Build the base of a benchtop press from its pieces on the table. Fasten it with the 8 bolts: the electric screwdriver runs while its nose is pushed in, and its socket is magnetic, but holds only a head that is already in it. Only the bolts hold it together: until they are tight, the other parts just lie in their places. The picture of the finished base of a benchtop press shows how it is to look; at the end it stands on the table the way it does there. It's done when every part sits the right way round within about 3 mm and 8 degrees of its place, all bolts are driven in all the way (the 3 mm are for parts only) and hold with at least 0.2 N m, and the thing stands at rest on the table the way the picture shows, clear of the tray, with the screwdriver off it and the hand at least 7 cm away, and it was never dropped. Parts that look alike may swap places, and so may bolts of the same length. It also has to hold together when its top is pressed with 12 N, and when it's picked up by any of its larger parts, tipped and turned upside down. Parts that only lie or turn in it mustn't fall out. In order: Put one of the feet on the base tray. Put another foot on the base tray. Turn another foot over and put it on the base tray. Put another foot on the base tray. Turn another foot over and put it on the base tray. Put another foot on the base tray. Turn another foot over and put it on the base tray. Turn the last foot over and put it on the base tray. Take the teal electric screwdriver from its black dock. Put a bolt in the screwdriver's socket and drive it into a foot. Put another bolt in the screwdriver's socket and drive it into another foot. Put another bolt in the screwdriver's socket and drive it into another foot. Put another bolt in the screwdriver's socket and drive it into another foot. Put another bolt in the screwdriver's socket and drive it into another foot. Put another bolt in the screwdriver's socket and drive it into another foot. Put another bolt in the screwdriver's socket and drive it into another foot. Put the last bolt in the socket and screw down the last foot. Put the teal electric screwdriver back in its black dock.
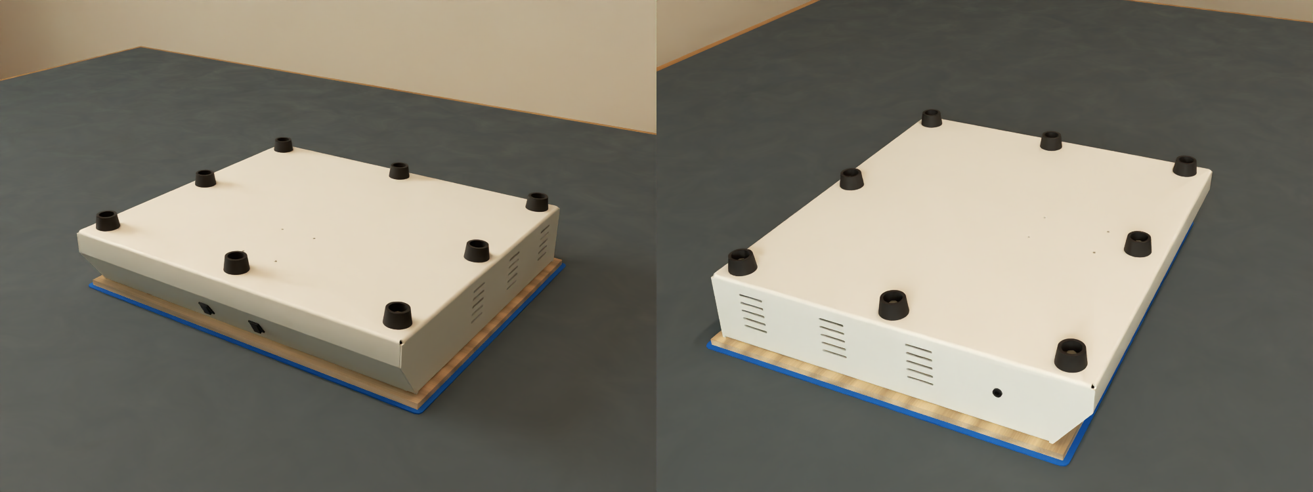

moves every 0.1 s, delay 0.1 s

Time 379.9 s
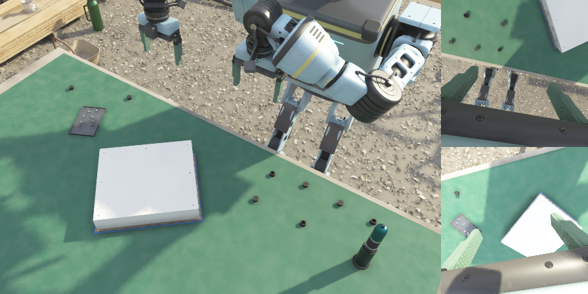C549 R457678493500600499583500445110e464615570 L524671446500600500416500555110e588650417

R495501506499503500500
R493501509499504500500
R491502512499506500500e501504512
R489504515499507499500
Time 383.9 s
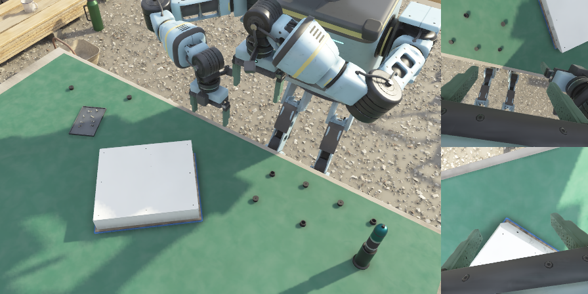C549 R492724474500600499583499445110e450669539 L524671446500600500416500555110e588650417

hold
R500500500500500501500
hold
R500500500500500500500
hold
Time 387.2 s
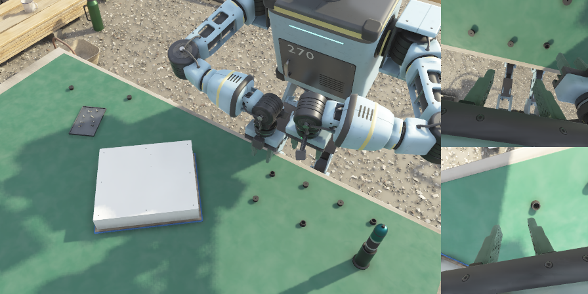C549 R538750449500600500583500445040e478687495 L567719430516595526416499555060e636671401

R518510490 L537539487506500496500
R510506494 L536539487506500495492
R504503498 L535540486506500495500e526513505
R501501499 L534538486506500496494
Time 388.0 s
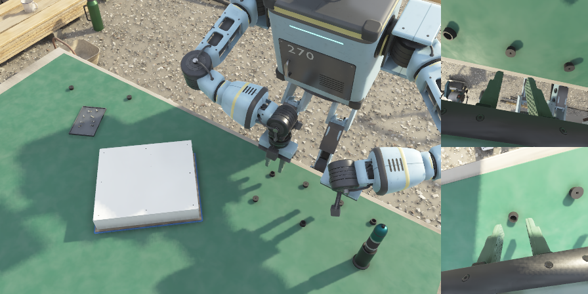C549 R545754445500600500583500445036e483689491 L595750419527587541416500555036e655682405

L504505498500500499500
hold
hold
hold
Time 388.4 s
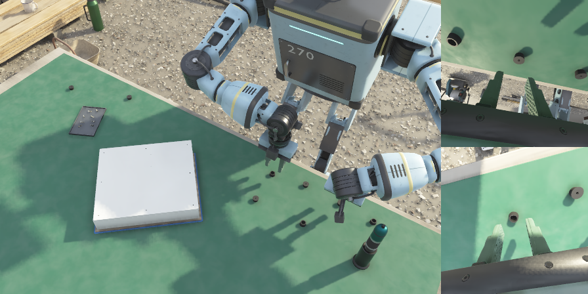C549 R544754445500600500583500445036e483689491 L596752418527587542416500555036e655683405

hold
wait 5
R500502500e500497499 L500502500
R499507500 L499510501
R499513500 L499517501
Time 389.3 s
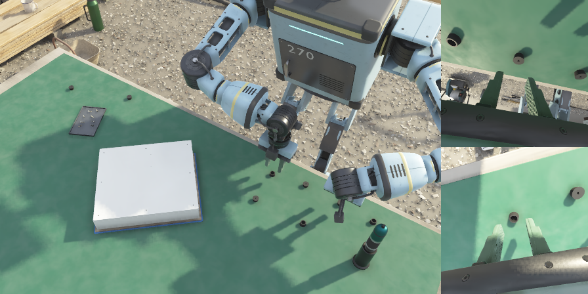C549 R544755445499600500583500445036e483689491 L596753418527587541416500555036e654683405

R499516501 L500517501
R500515501 L500514501
R500513501 L500511501
R500510500 L500510500500500500464
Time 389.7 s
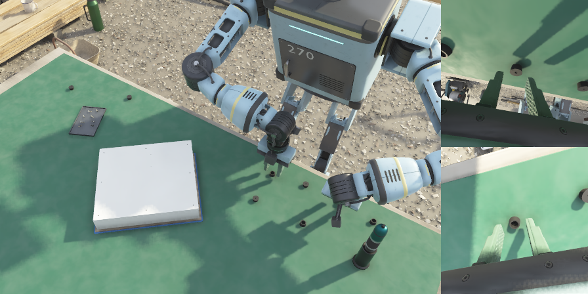C549 R544761446500600500583500445036e484692492 L596760419527587542416500555036e653686406

R500508500
R501507500 L500502500
R501504500
hold
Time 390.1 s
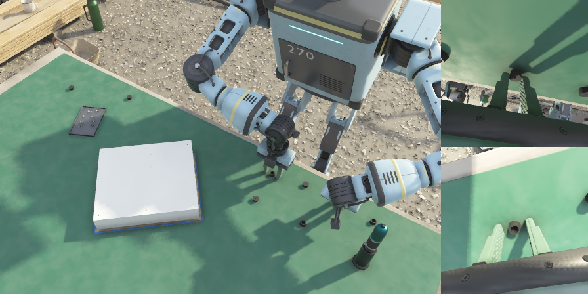C549 R544764446500600500583500445036e484694492 L596761418527587542416500555018e653687406

R500500500499500500464
hold
R500500500500500500500
hold
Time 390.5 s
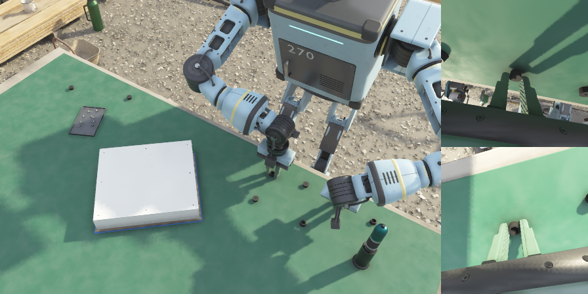C549 R544764446500600499583500445019e484694493 L596761418527587542416500555018e653687406

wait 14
R500499500 L500499500
R498492500 L499491500
R494483499 L497482500e501489497
R482478498 L494475499500502502500
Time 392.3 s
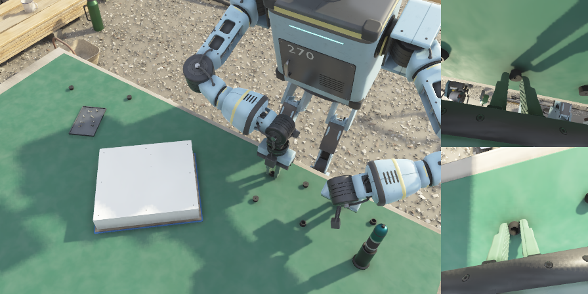C549 R544762446500600499583500445018e483692493 L596759418527587542416500555018e653685406

R468477497 L492472499500504505500
R457479494e474481514 L491478498498506509500
R451483492 L492486497497509513500
R447487491 L493490497497511515500
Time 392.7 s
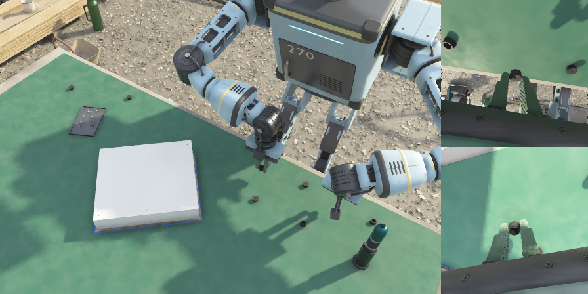C549 R529752444500600499583500445018e473685498 L592749418521590538421493560018e656681405

R446488491 L492490498497511515500
R445488492 L492490498497511515500
R446489493e484487517 L492490498497511516500
R446489494 L492489498497511516500
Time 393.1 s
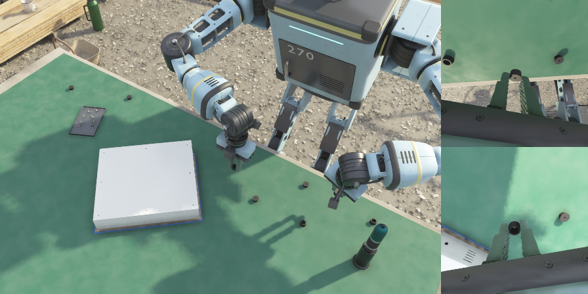C549 R506747440500600499583500445018e465680506 L589744417506595531435480573018e663679406

R447489494 L492489498497511516500
R451489494 L491489499497511515500
R457489494 L491489499497511515500
R467492495 L491488498497511516500
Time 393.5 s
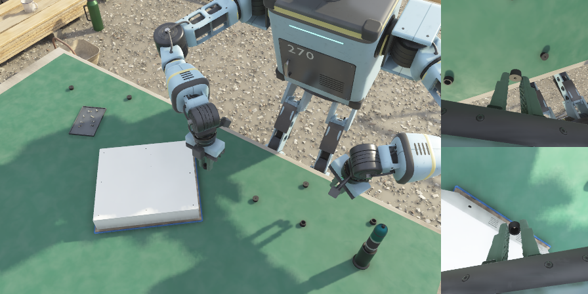C549 R484742438500600499583500445018e461677511 L586739416489596527454471584018e669677409

R478495497 L491488499497511516500
R489497498 L491488499497511516500
L491489498497511515500
R500500500500499500500 L491489498497511515500
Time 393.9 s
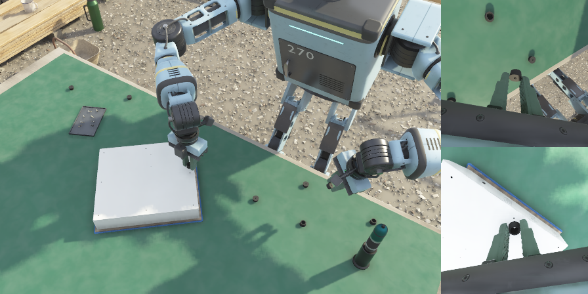C549 R476740436500600499583500445018e460676512 L582734416471592526476467591018e674676411

L491488499497511516500
L491487499497511516500
L491488499497511515500
L491488499497511516500
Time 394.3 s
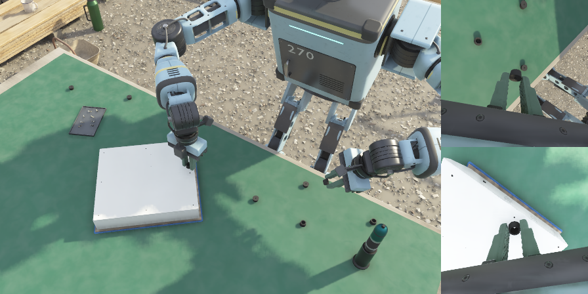C549 R476740436500600499584500445018e460676512 L578729415455585528499468595018e679676413

L491487499497511516500
L491487499497511516500
L491487500497511516500e503499502
L491487500497511515500
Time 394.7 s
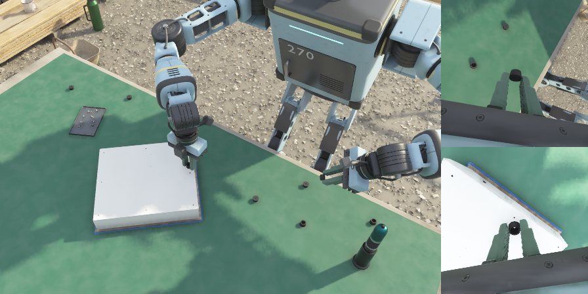C549 R476740436500600499584500445018e460676512 L575724415442574533522475594018e681676415

L492487500497511515500
L492487501497511516500
L492487500497511516500
L492488500497510514500
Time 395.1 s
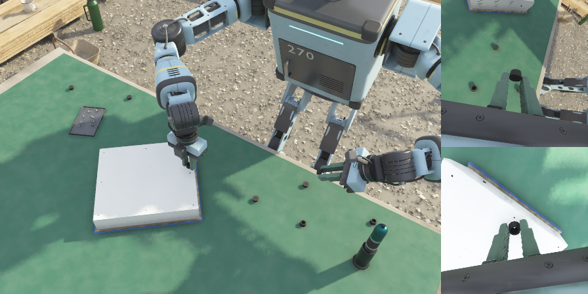C549 R476740436500600499584500445018e460676512 L571718415432561540541487590018e681678415

L493489500497509513500
L495491501498507510500
L497494501499505507500
L498497500499503504500
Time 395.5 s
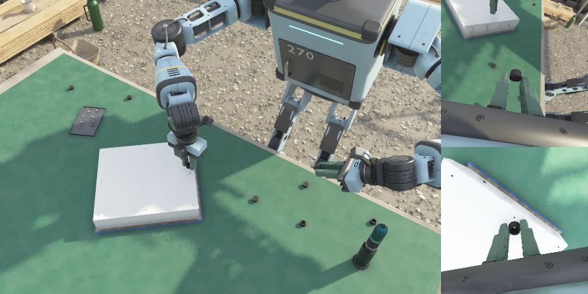C549 R476740436500600499584500445018e460676512 L569714415428551547553498585018e680680415

hold
hold
hold
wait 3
R500504500
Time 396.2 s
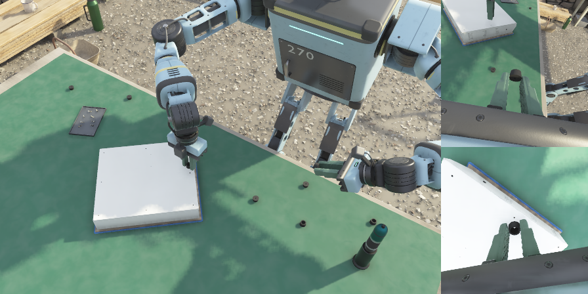C549 R476740436500600499584500445018e460676512 L568714415428550548555500584018e680681415

R500510500e501501499
R500515500
R500515500
R501514501
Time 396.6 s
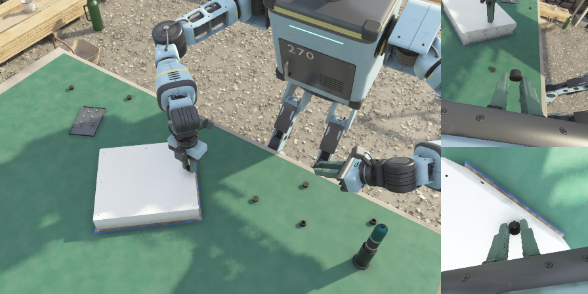C549 R476746437500600499584500445018e461678512 L568714415428550548555500584018e680681415

R500509500
R500506501
R500505501
R500504501500500500515
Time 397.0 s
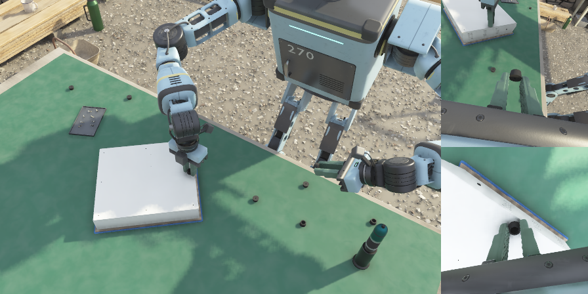C549 R476749437500600499584500445018e461679512 L568714415428550548555500584018e680681415

R499502500500500500514
L500500500
hold
hold
hold
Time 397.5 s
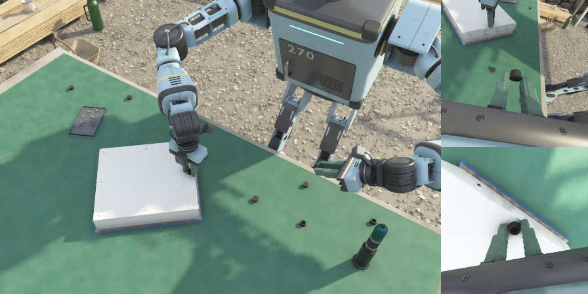C549 R476749437500600499584500445032e461679512 L568714415428550548555500584018e680681415

hold
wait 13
R501497500 L497501502
R501487500 L492502506
R503477500498500498500 L484503511
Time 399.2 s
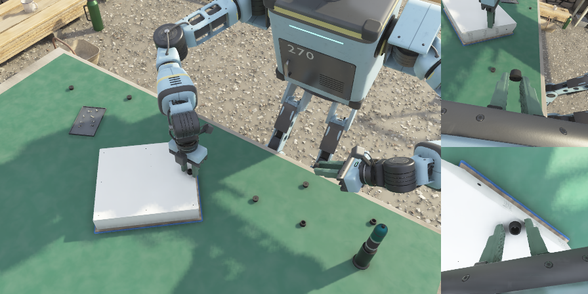C549 R476748437500600499584500446032e461679512 L567714415428550548555500584018e679681415

R507473501496500495500 L476504517
R511474501494500491500 L470506521e478507490
R512476499492500486500 L464507524
R514480499490500484500e490500521 L461507525
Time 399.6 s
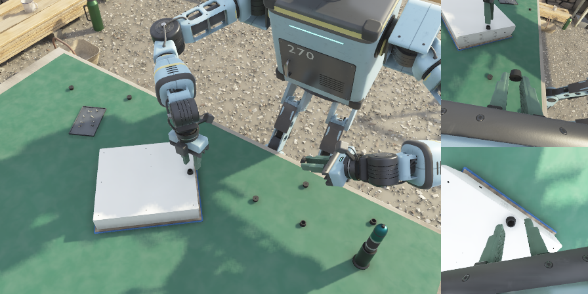C549 R480737437509599492583488446032e457676518 L557716423428550548555500584018e670685411

R516483500489500483500 L460507526
R519484501489500483500 L463507525
R521486502490500483500 L468506522
R523487502489500483500 L474504518500500500500e473502495
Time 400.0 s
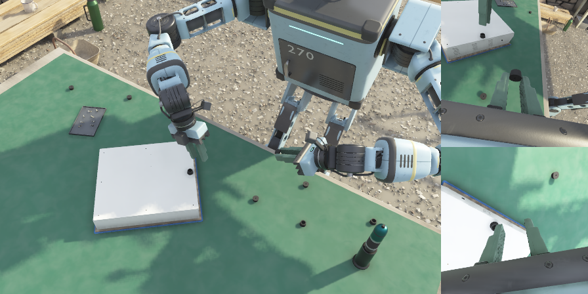C549 R487729437533592477577460450032e454679527 L540719434428550548555500583018e655689407

R524489502489500483500 L482503513
R524491502489500484500 L489502508
R524494502490500484500
R524495502489500483500
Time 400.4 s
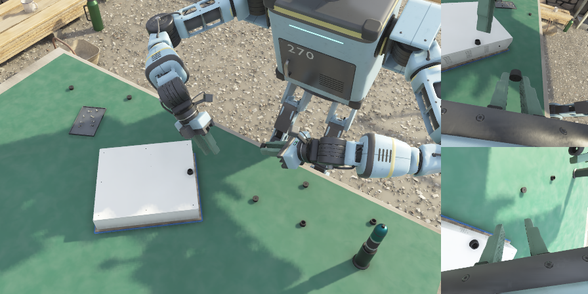C549 R497725438553576463564435458032e454685535 L533720439428550548555500583018e649690406

R523496502489500483500
R523496503489500483500e503518516
R524495503489500483500
R524496503489500483500
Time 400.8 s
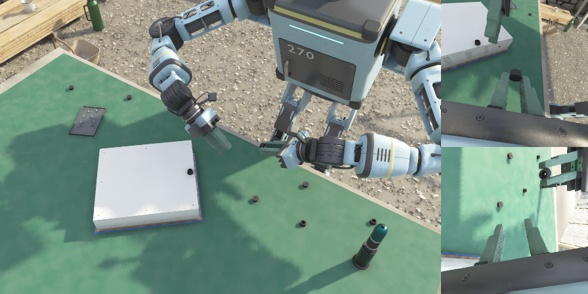C549 R507723439570554453545416470032e455693542 L533720439428550548555500583018e649690406

R523496503489500484500 L500500500
R523496503489500484504
R523495504489500483500
R522495504490500484497
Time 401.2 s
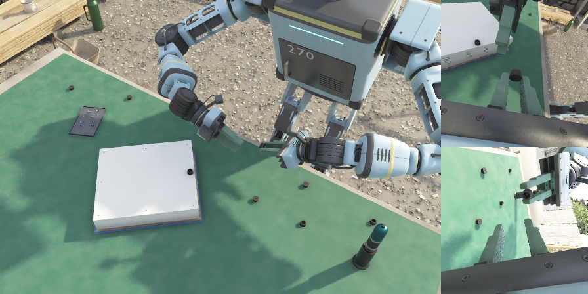C549 R517721440580528446523404485036e460705547 L533720439428550548555500583018e649690406

R520496504491500485500
R516496503492500487500
R511497503494500491500
R507498501496500495500
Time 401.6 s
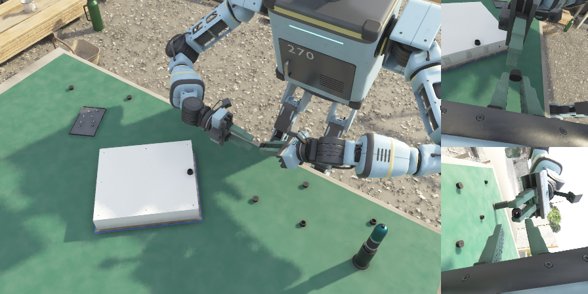C549 R524719442583506444505400497034e466714549 L533720439428550548555500583018e649690406

R504499501498500497500
R501500500
hold
hold
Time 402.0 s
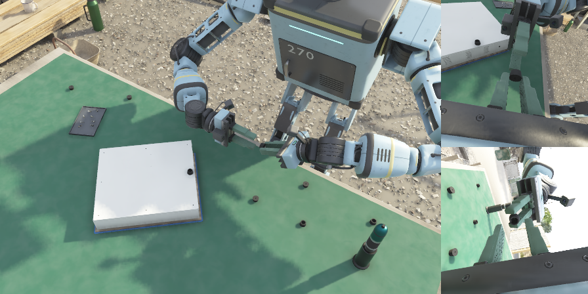C549 R526719442583500444500400500034e469717550 L533720439428550548555500583018e649690406

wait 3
R503500499
R508500496
R511500494
R511501494
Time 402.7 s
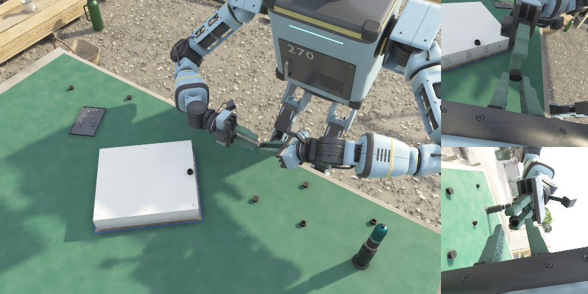C549 R529719441583500444500400500034e470718548 L533720439428550548555500583018e649690406

R509500495e500499494
R507500496
R505500497
hold
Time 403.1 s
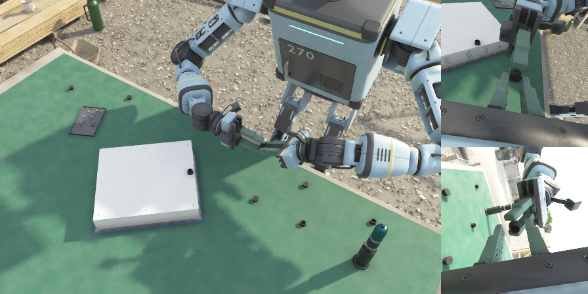C549 R532719439583500444500400500034e470718545 L533720439428550548555500583018e649690406

hold
R500500500500500500466
hold
hold
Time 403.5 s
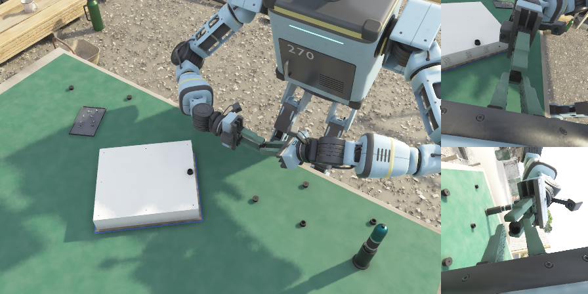C549 R532719439583500444500400500018e470718545 L533720439428550548555500583018e649690406

hold
hold
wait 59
L500500500500500500518
hold
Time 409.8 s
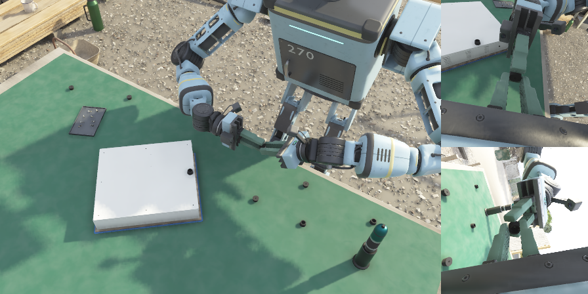C549 R532719439583500444500400500017e470718545 L533720439428550548555500583026e649690406

hold
hold
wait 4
R496501502 L503498498
R488502507 L510493493
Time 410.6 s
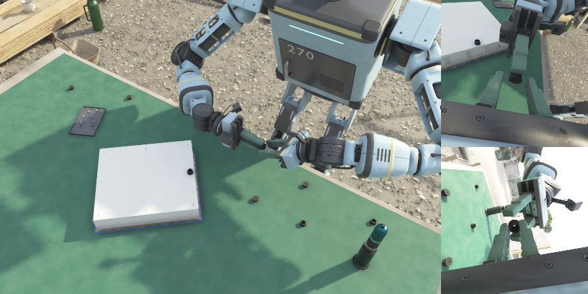C549 R532719439583500444500400500017e470718546 L534720438428550548555500583036e650689406

R480504510502500502500 L516491491499499497500
R477506511506501506500 L520493492496499492500
R477508510509502510500 L522497496494499487500
R477510509511502513500 L523500499492498484500
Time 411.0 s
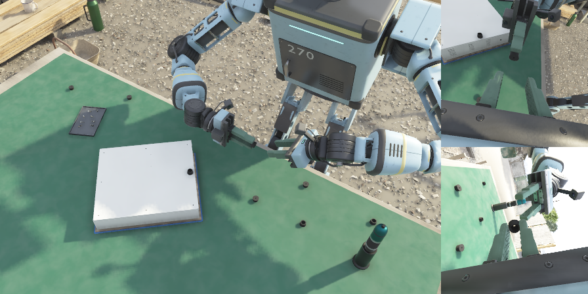C549 R523722444582510443508401493017e465712551 L542717435433560544554498584036e655683405

R478511509512502515500 L524503501491497483500
R478511509513503515500 L524504501491497483500e499477495
R478510510513503515500e482466503 L523505501492498482500
R477510510513502515500 L523507501492498482500
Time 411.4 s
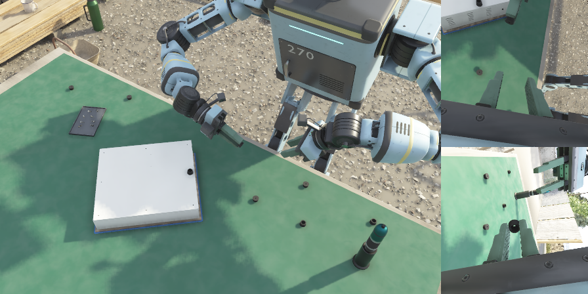C549 R515726447575534444525406476017e458702553 L551718436447577534550496587036e656676404

R477509510513502515500 L521511501491498482500
R477510510513502515500 L518516501491498482500
R477508510513503515500 L515518499492498483500
R476508510513503515500 L514521499492497482500
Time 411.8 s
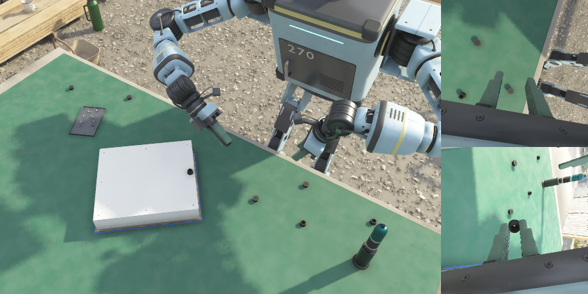C549 R505730451563560451544420459017e453690553 L559724436468592522546495589036e651671402

R476508510513502515500 L513521499492497482500
R477508511513502515500 L511520499491498482500
R477508511513503515500 L511520500491498483500
R477508511513503515500 L510521500491498483500
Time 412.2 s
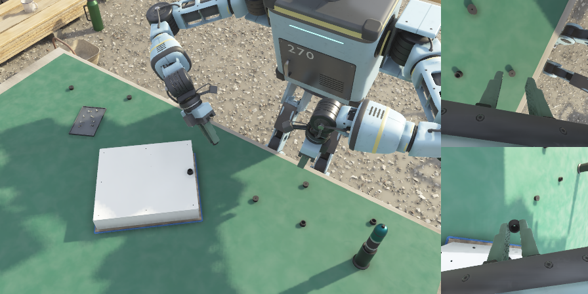C549 R495733456546580462557441443017e451684552 L564733436493599509541494591036e640670401

R477507512513502514500 L509521499492497482500e466500501
R477508512513502514500e498489489 L509520500492497482500
R476508512513502515500 L509520500491498483500
R476506511513502515500 L508520499491498483500
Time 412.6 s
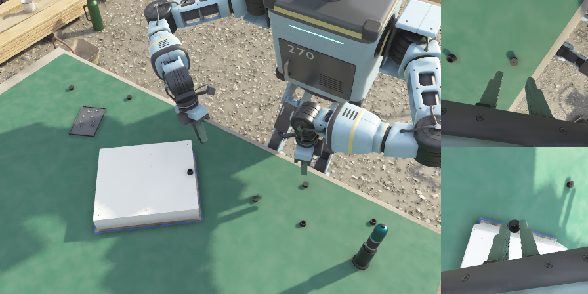C549 R483737462523595480566469431017e450679547 L569743436521598496535496593036e623671402

R478505511512502514500 L508519498492498483500
R479504510511503513500 L507517499493498485500
R483504509510502511500 L506514500494498487500
R488503506507501508500 L504509500495498491500
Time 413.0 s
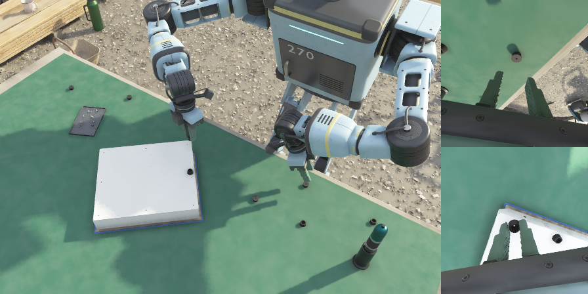C549 R474739466504600495567494426017e450677542 L572750435543589487532499595036e611676406

R492502504504501505500 L502505500497499495500
hold
L500501500
hold
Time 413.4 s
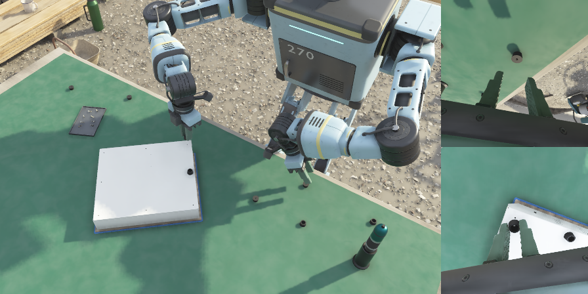C549 R472740467500600499566499425017e450677541 L572751435547587485531500595036e608677407

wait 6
R500501500 L500501500
R500506500 L500506500
R499512499 L500512499
R498516499 L500516499
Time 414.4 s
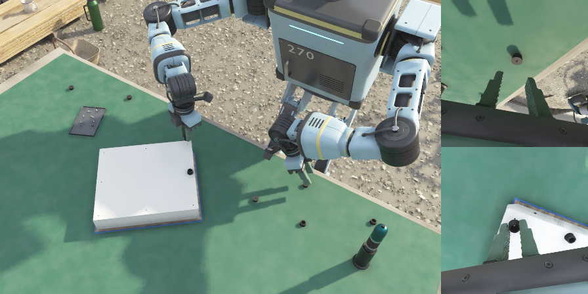C549 R472742467500600499566499425017e451678541 L572754435547587485531500595036e608678407

R498515500 L500515498
R499512500 L500512499
R499508500 L499509500
R500506500 L500509501
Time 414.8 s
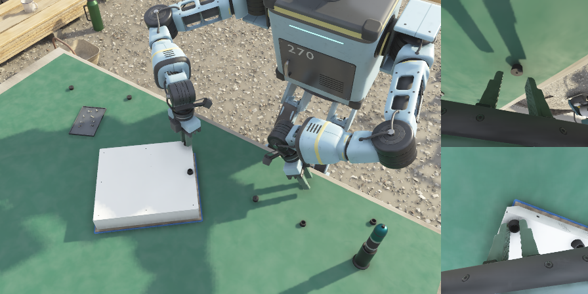C549 R472747467500600499566499425017e451680541 L572759435547587485531500595036e608682408

R500505500 L500508500
R500505500 L500505500
hold
hold
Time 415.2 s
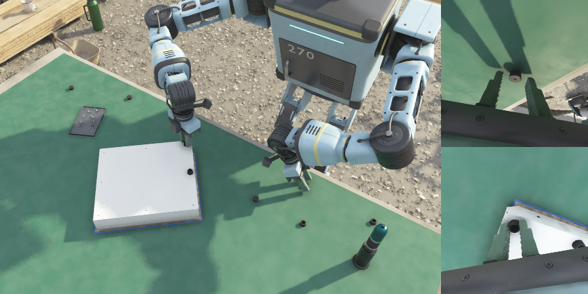C549 R471748467500600499566499425017e451680541 L572762435547587485531500595036e608683409

R500505500501500500515 L499500499500500500464
hold
hold
L500499500
